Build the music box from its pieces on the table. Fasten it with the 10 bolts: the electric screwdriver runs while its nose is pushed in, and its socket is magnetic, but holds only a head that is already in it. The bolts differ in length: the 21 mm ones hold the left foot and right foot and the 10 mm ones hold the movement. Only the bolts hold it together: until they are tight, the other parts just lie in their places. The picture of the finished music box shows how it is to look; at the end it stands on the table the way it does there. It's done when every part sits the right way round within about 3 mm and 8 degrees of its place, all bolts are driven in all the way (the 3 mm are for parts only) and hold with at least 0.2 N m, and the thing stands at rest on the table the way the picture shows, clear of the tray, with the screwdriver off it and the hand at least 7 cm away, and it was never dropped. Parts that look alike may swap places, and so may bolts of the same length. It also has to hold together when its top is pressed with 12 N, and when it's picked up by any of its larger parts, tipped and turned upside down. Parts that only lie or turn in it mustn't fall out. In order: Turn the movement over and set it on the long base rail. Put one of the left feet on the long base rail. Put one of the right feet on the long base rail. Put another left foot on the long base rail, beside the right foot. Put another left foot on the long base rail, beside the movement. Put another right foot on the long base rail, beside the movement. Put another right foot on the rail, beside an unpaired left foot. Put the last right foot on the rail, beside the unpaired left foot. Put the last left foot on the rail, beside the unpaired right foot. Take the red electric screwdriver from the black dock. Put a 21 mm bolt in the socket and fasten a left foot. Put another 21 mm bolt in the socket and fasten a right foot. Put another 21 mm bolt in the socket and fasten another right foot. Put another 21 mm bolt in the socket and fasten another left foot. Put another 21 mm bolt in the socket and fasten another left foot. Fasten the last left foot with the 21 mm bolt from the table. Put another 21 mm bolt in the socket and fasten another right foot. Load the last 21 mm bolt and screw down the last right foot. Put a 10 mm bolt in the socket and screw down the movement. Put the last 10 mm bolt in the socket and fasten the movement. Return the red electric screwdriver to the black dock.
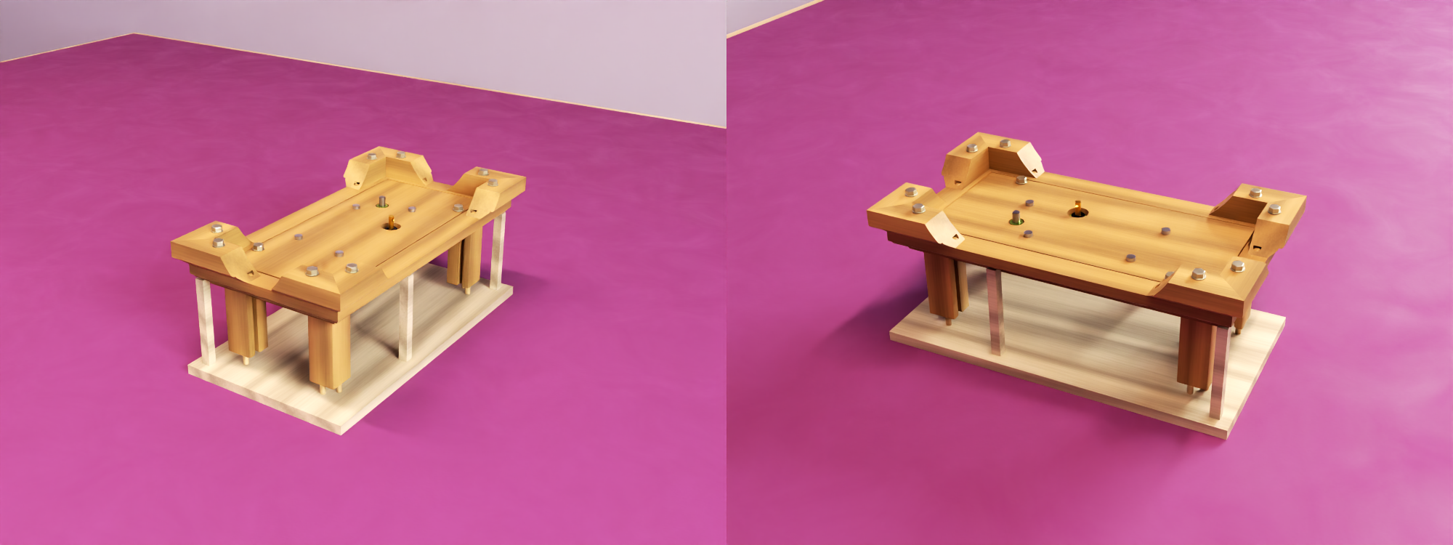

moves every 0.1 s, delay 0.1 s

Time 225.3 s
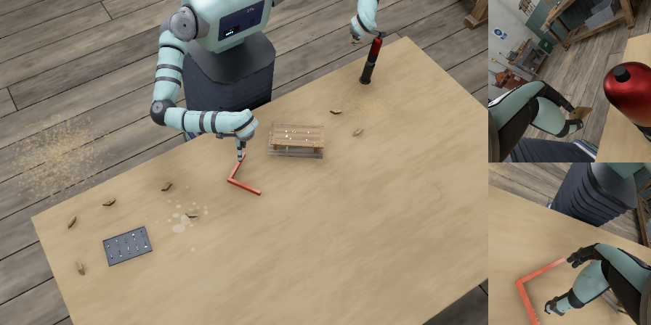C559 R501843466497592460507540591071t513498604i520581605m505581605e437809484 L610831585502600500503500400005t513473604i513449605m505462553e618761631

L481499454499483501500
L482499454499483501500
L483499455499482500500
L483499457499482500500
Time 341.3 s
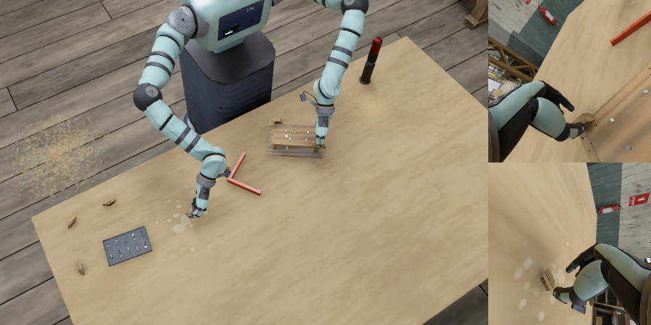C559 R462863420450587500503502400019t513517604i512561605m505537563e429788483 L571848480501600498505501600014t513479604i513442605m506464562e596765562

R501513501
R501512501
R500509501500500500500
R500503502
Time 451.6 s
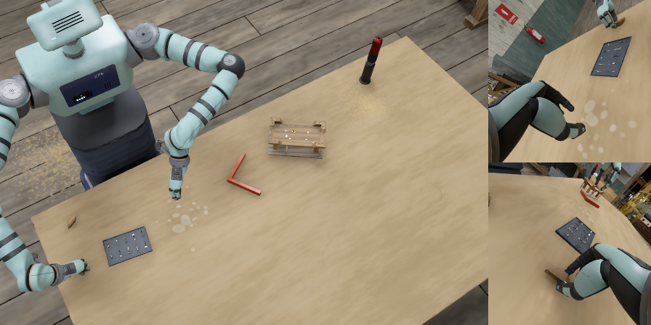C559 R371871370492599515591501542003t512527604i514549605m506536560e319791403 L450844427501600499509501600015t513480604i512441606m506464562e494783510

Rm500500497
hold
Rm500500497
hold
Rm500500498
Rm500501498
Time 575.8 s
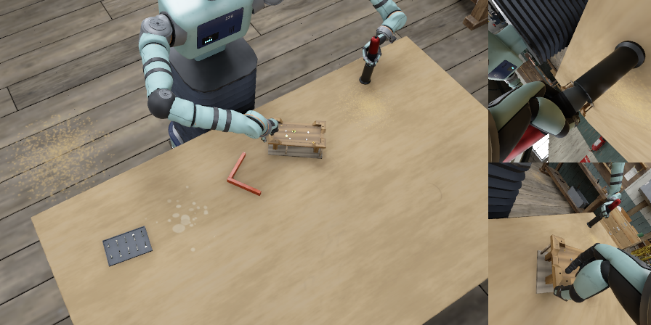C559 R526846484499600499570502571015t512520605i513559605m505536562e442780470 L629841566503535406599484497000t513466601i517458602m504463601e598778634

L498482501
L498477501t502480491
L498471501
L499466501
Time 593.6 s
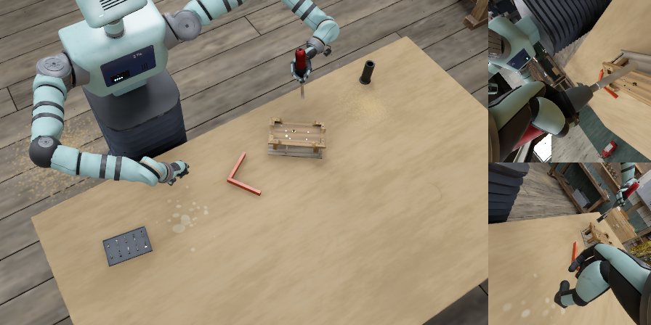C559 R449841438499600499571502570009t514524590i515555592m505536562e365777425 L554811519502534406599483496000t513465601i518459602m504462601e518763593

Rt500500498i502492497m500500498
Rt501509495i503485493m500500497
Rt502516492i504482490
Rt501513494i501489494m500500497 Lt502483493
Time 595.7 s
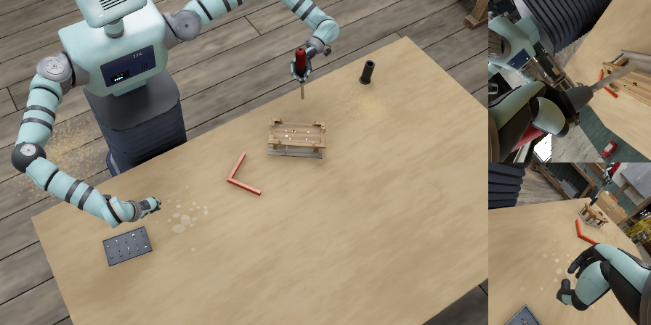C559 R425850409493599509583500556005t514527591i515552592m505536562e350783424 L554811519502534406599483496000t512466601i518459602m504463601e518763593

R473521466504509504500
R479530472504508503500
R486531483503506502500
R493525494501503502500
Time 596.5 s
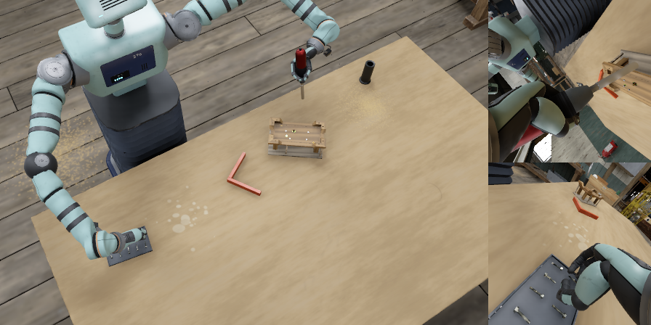C559 R413867395489598519590502543005t514527591i515552592m505536562e354796425 L554811519502534406599483496000t512466601i518459602m504463601e518763593

hold
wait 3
Li499517491
hold
hold
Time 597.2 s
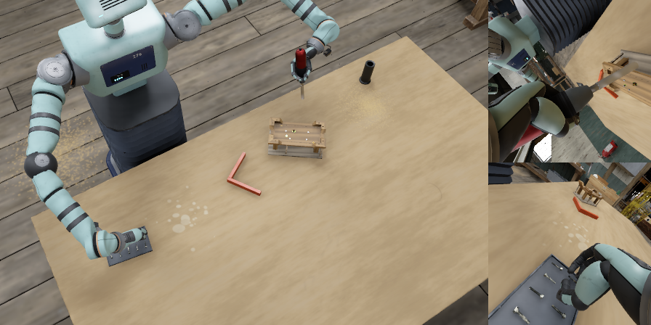C559 R413867395489598518590502544005t514527591i515552592m505536562e354796425 L554811519502534406599483496000t512466601i517459602m504463601e518764593

Li499517490
hold
hold
Li499516491
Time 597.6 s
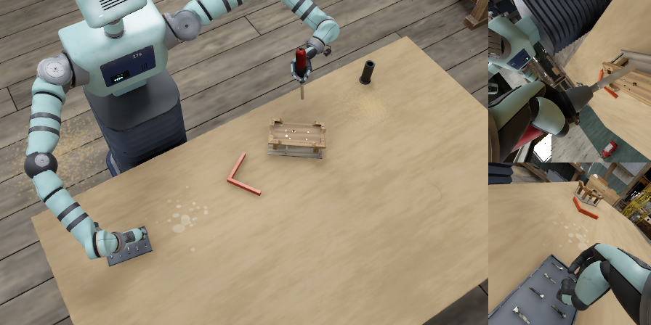C559 R413867395489598518590502543005t514527591i515552592m505536562e354796425 L554811519502534406599483496000t512466601i517459602m504463601e518764593

Lt503481491
hold
hold
hold
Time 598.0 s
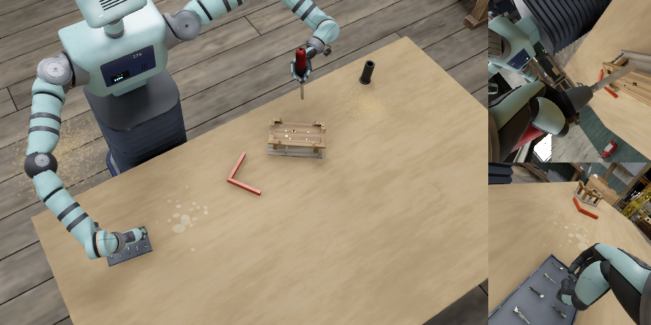C559 R413867395489598518590502544005t514527591i515552592m505536562e354796425 L554811519502534406599483496000t512466601i517459602m504463601e518764593

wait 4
Lt502481492
hold
hold
hold
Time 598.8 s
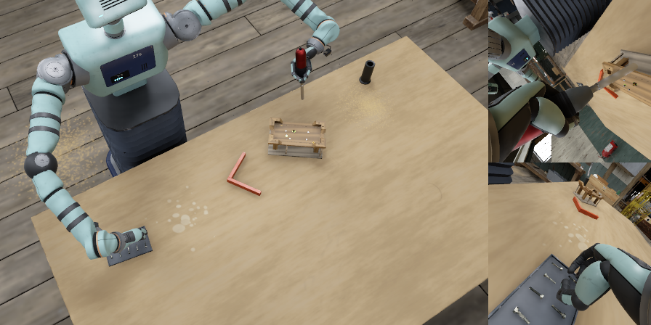C559 R413867395489598518590502543005t514527591i515552592m505536562e354796425 L554811519502534406599483496000t512466601i517459602m504463601e518764593

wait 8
Lt503480491
hold
hold
Li499516492
hold
hold
Li499517491
hold
hold
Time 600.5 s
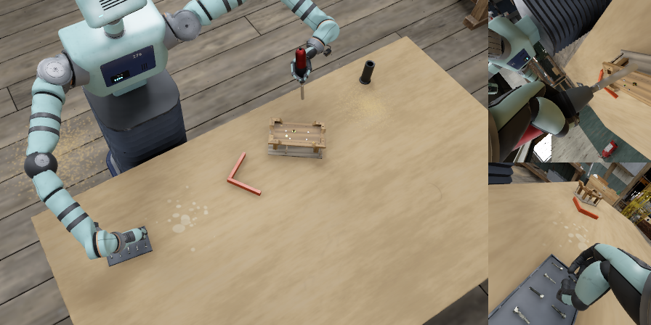C559 R413867395489598518590502544005t514527591i515552592m505536562e354796425 L554811519502534406599483496000t512466601i517459602m504463601e518764593

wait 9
Lt502481491
R498500503 L495498500
R494506508500499500500 L487500497498502499500
R491511512500498499500 L477502494496503497500
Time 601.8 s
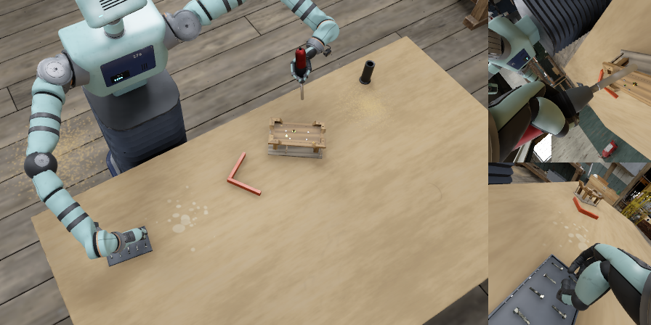C559 R413867395489598518590502544005t514527591i515552592m505536562e354796425 L554812519502534406599483496000t512466601i517459602m504463601e518763593

R492511510500498499500 L466505491494505495500
R494510507 L459507488492507494500
R496509504500499500500 L455510486490509493500
R497508502t500501500 L454511487489510493500
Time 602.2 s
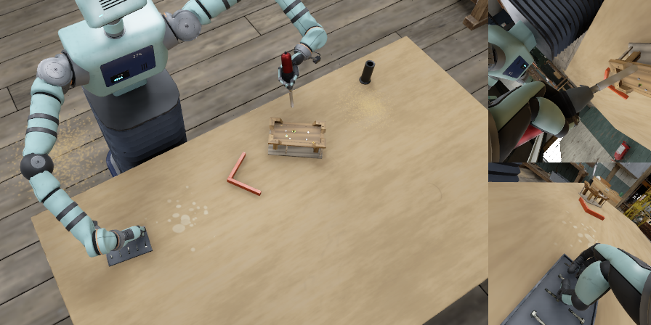C559 R411872399489598518589501546005t514527591i515552592m505536562e350798425 L540814515497525403597477491000t512466601i517459602m504462601e515760596

R498504501t501503499i501497499m500500499 L456511488488510492500
R498502501t501505498i501496498m500500497 L457511488488511492500t502482492
Rt501506498i501494498 L458512487488511492500
Rm500500497 L459511487488510492500
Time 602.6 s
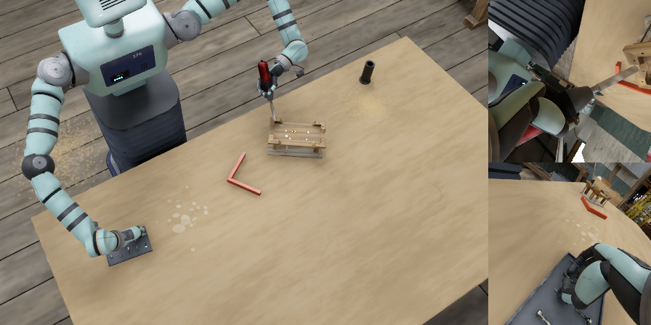C559 R410874400489598518589502546002t515529589i516550590m505536561e351799425 L521820509485507401591463483000t512466601i517459602m504462601e516761595

Rm500500497 L460510487488510491500
R498501501t500502500i500498500 L461509488488511491500
Rt500500501i500500501m500500497 L462508489489511492500
L462508488489510492500
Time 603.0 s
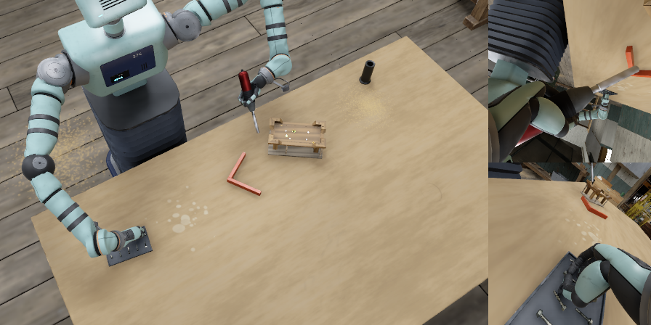C559 R410875400489598518589502546000t516534588i516546589m505536557e351799425 L503825504469491405583448478000t512466601i517459602m504462601e519766593

Rt500500501m500501499 L462508487488510492500
Ri500500501 L462507486488510491500
L461507486489510491500
R498500500m500500501 L460508486489510492500e510523479
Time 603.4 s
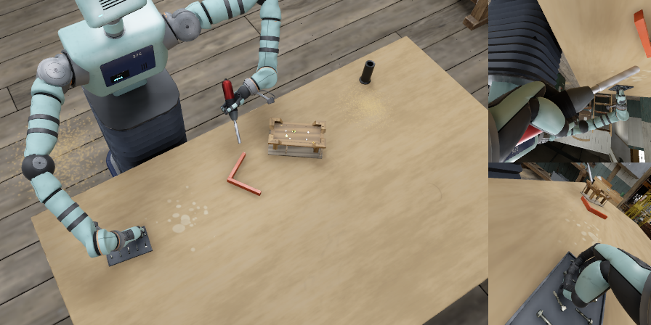C559 R410875400489598518589501546000t516534588i516546589m505537555e351799425 L486829499454478414572435477000t512466601i517459602m504462601e523775588

R498499500 L458509485488510492500
R499496500t500501501i500499501 L457509484488510491500
R499493501 L456509483489510491500
R498491501i500498500 L455510484489509492500
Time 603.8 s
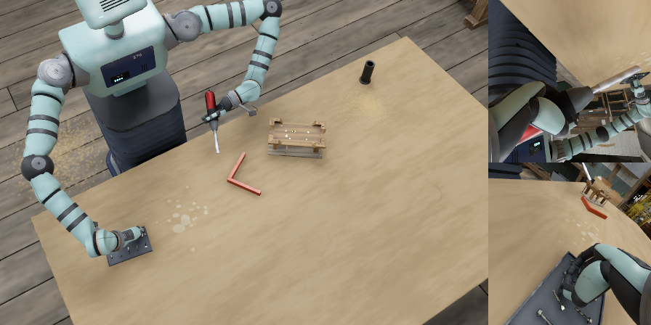C559 R410874399489598518589502546000t516534589i516546590m505537556e350799425 L467834492438469428561423481000t512466601i517459602m504462601e527786578

R498490501t499503499i500497499 L456510485490508492500
R499489501t500504499m500500499 L461509486492507493500
R499489501t500505498i501496498m500500498 L470506490495505495500e498514471
R499491501i501495498 L480504494498503497500
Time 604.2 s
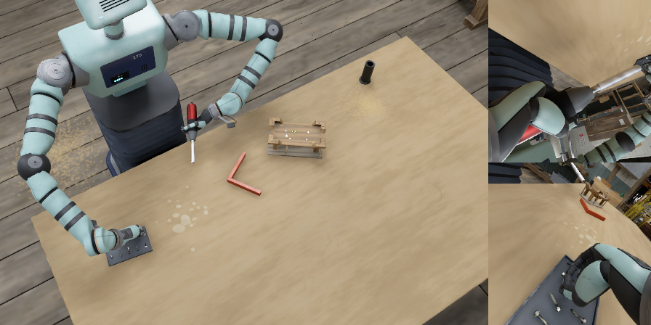C559 R410871399489598518589502546000t515534590i516545591m505537556e349797425 L448839486427465442551415487000t512465601i517459602m504462601e527800564

R499494502m500501498 L490501498500501498500
Rt501505497
hold
Rm500500499
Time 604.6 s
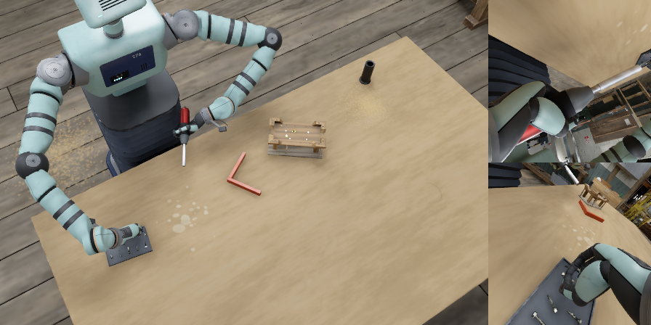C559 R410869399489598518589501546000t515534590i516545591m505538554e348795425 L443840484424466444548413488000t512465601i517459602m504462601e527802560

L499499501500500499500
hold
L499498501
hold
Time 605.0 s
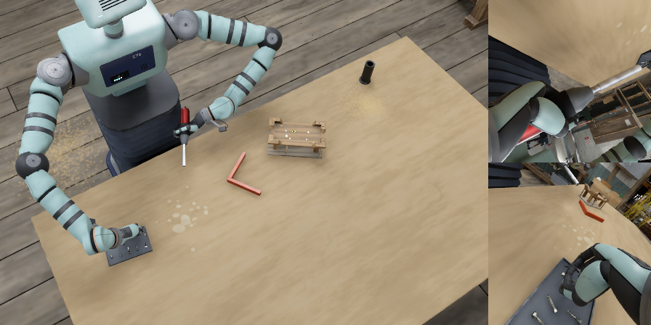C559 R410869399489598518589501546000t515534590i516545591m505538553e348795425 L443840484424466444548413488000t512465601i517459602m504462601e527802560

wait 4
R503497503500501500500
R511494508501502500500
R521492513502504500500
R534491517503507501500
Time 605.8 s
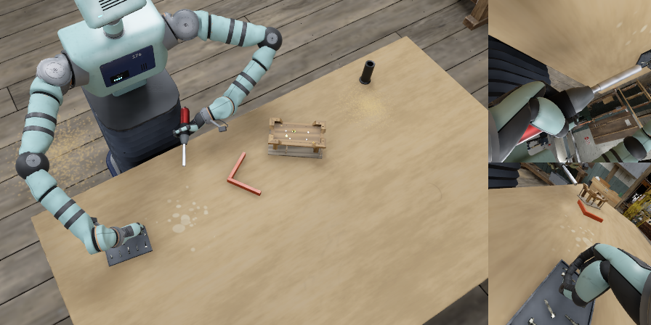C559 R412868401489598519589501545000t515534590i516545591m505538553e349795425 L443840484424466444548413488000t512465601i517459602m504462601e527802560

R542491520504509501500
R545492520505511501500
R545492520505512501500
R545492521505512501500
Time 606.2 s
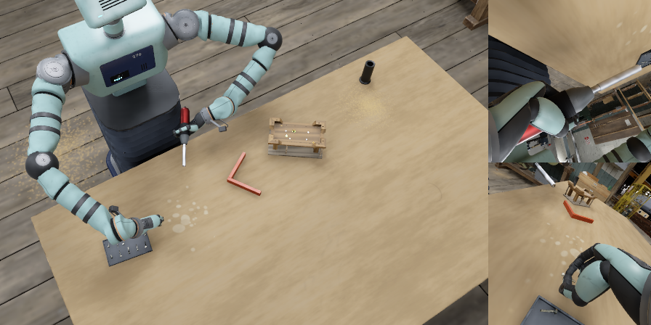C559 R430865409490596526594501533000t515534590i516545591m505538553e357795425 L443840484424466444548413488000t512465601i517459602m504462601e527802560

R544493525506513501500
R541492531506514501500t501506497
R534492535506513501500
R521494534505511500500
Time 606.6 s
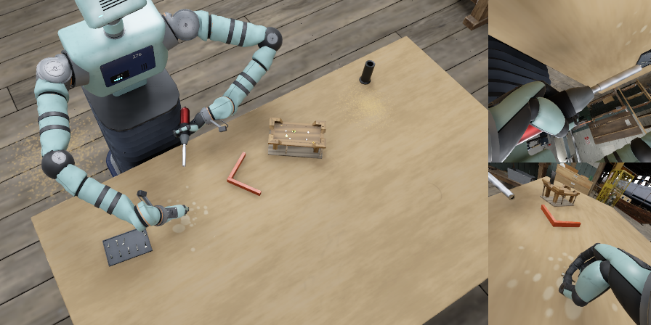C559 R450862420494593536599501514000t515534590i516545591m505538553e367795426 L443840484424466444548413488000t512465601i517459602m504462601e527802560

R509496528503507500500
R502496522502503500500
R499496517
R498496515
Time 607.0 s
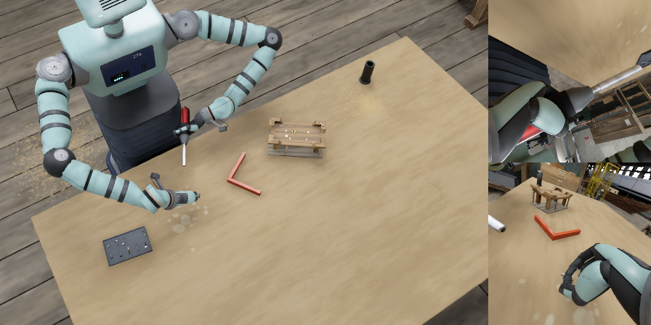C559 R457860432498591542600501503000t515534590i516545591m505538553e369792426 L443840485424466444548413488000t512465601i517459602m504462601e527802560

R498496512
hold
R499499502
R499499501
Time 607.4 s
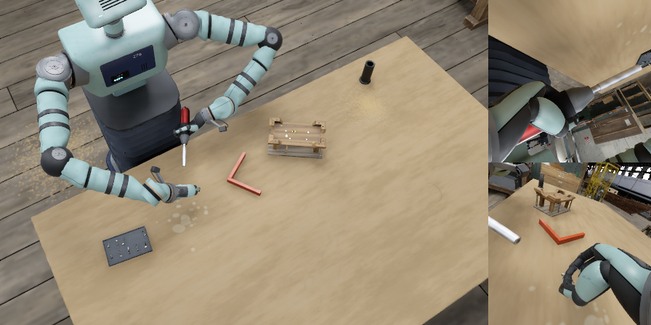C559 R456860437498591542600501503000t515534590i516545591m505538553e368791426 L443840484424466444548413488000t512465601i517459602m504462601e527802560

hold
Li499517490
Rt501506496
hold
Li499516491
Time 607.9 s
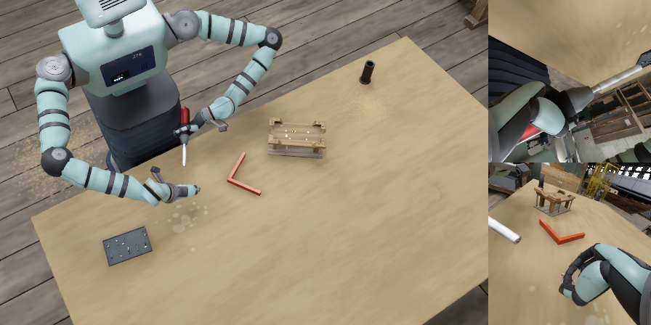C559 R457860437498591542600501503000t515534590i516545591m505538553e368791426 L443840484424466444548413488000t512466601i517460602m504462601e527802560

hold
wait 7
Ri501496498
hold
hold
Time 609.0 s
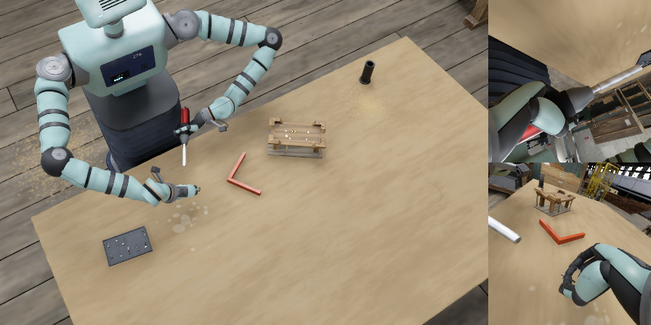C559 R457860437498591542600501503000t515535590i516545591m505538553e368791426 L443840484424466444548413488000t512466601i517460602m504462601e527802560

Ri500496498 L501501497
L503505492
L505508487
L507511481
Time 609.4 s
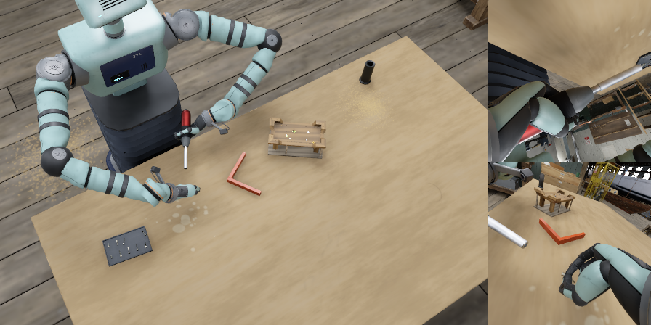C559 R456860437498591542600501503000t515535590i516545591m505538553e368791426 L444843482424466445548413488000t512466601i517460602m504462601e527803558

L507511480
L506509483
L503505486
L501502487t503480491i499517491m500503498
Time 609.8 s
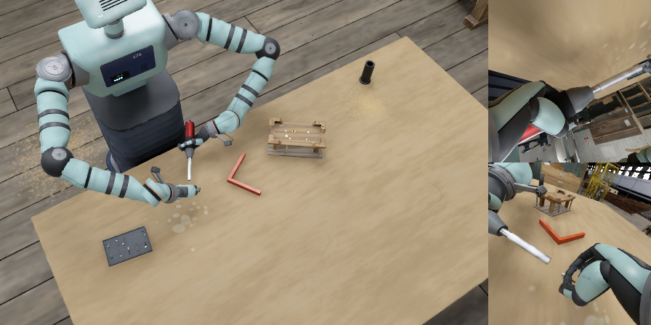C559 R457860437498591542600501503000t515535590i516545591m505538553e368791426 L448848474424466445548413488000t512466601i517460602m504462601e525807553

L500500491
Le500498493
Lm500503499
hold
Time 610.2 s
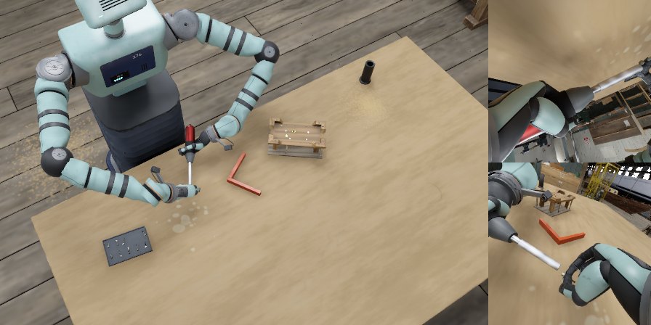C559 R456860437498591542600501503000t515535590i516545591m505538553e368791426 L448849470424466445548413488000t512466601i517459602m504463601e524808550

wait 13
Li499518490
hold
Ri501497499
hold
hold
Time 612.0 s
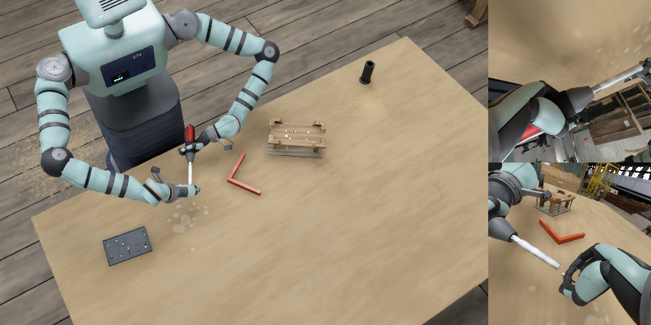C559 R456860437498591542600501503000t515535590i516545591m505538553e368791426 L448849470424466444548413488000t512466601i517460602m504463601e524808550

Rt501507496i500496498
hold
hold
hold
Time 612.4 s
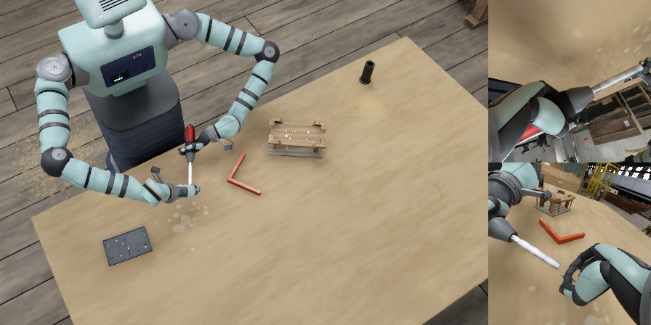C559 R456860437498591542600501503000t515535590i516545591m505538553e368791426 L448849470424466444548413488000t512466601i517460602m504463601e524808550

hold
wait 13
R499497501498499502500 L499498500500500497500
R500496501497497506500 L499499500500501493500
R502495502495494509500 L498500501501502489500
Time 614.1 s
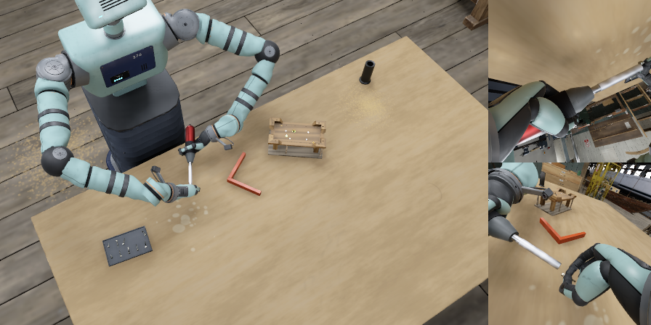C559 R456859437495591541600504504000t515535590i516545591m505538553e368790426 L448849470423468445545412488000t512466601i517460602m504463601e525808549

R502495503494492511500 L497501501501502487500
R502495502494493511500 L498500501501502487500
R501495502494494509500 L499499501501502489500
R500496502496495506500 L499499500501501492500
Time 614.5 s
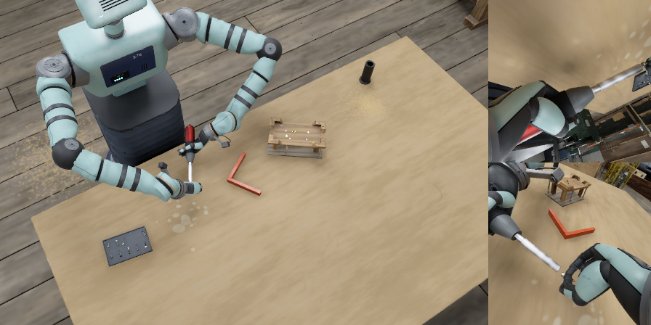C559 R457858437477592532597520513000t515535590i516545591m505538553e378784428 L447851471417482447529405487000t512466601i517460602m504463601e526799545

hold
hold
R499497501
hold
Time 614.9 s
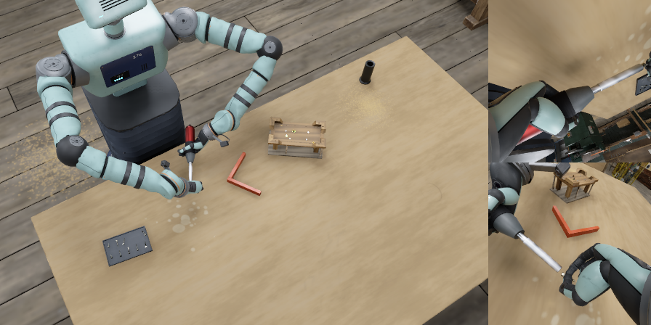C559 R457858437472592529596524516000t515535590i516545591m505538553e381782429 L447851471416486447525404486000t512466601i517460602m504463601e526796542

R498499501
hold
hold
R499497500
hold
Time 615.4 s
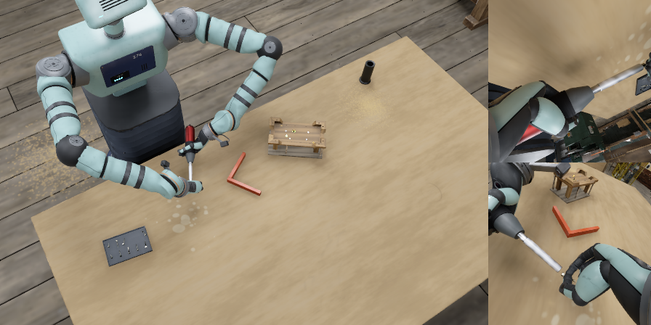C559 R457858437472592529596524516000t515535590i516545591m505538553e381782429 L447851471416486447525404486000t512466601i517460602m504463601e526796542

R499499501t502507495
hold
hold
R499497501
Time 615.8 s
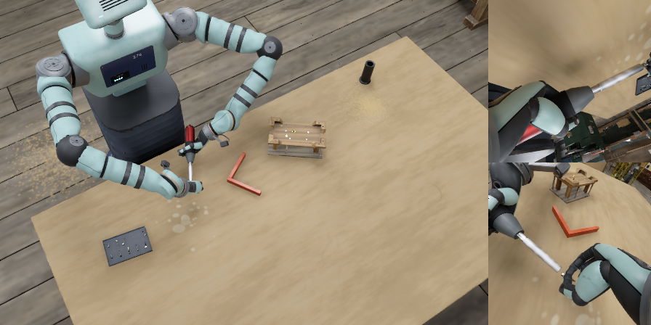C559 R457858437472592529596524516000t515535590i516545591m505538553e381782429 L447851471416486447525404486000t512466601i517460602m504463601e526796542

hold
R498499501
hold
hold
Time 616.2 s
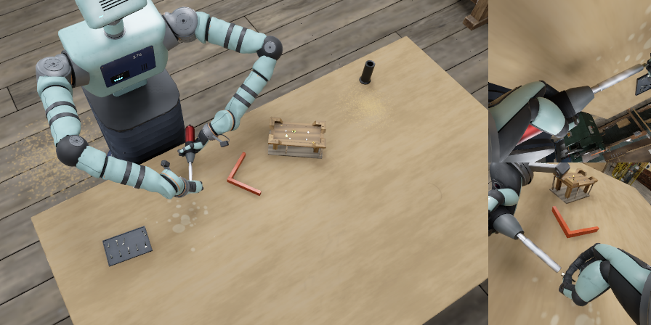C559 R457858437472592529596524516000t515535590i516545591m505538553e381782429 L447851471416486447525404486000t512466601i517460602m504463601e526796542

R499497501
hold
R499499501
hold
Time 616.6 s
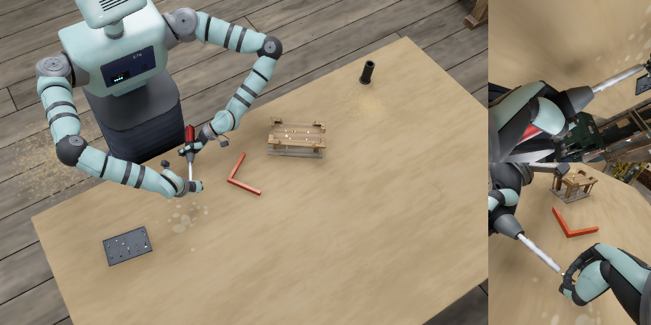C559 R457857437472592529596524516000t515535590i516545591m505538553e381782429 L447851471416486447525404486000t512466601i517460602m504463601e526796542

Lt504480491
R499497500
hold
R498499501
hold
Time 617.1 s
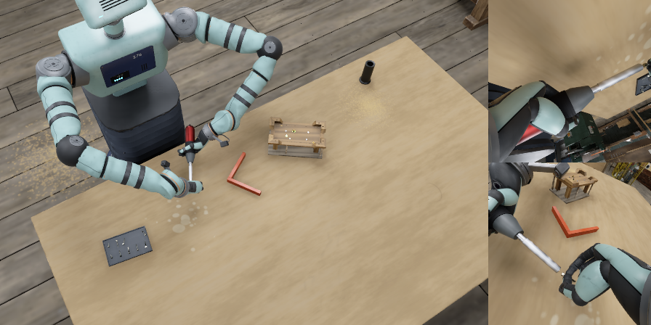C559 R457857437472592529596524516000t515535590i516545591m505538553e381782429 L447851471416486447525404486000t512466601i517460602m504463601e526796542

Rt501507495
R499497501
hold
R499499501
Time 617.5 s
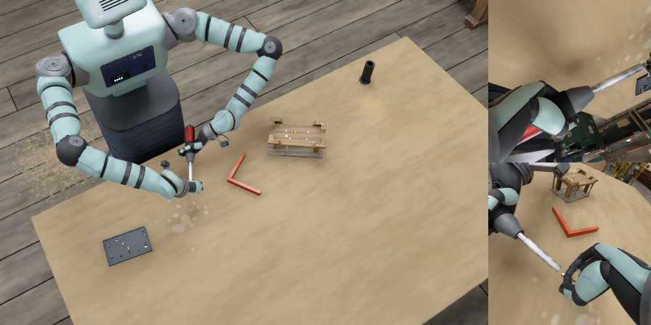C559 R457858437472592529596524516000t515535590i516545591m505538553e381782429 L447851471416486447525404486000t512466601i517460602m504463601e526796542

hold
hold
R498497501
hold
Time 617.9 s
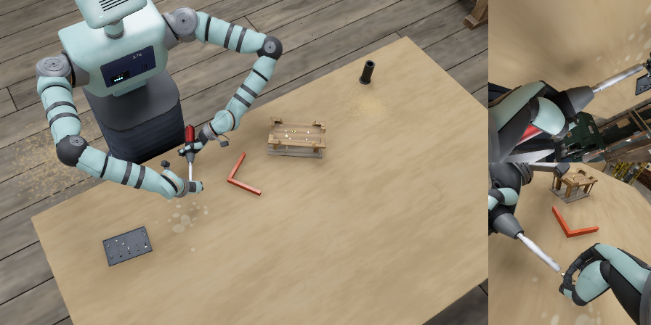C559 R457858437472592529596524516000t515535590i516545591m505538553e381782429 L447851471416486447525404486000t512466601i517460602m504463601e526796542

R499499501
hold
hold
R498497501
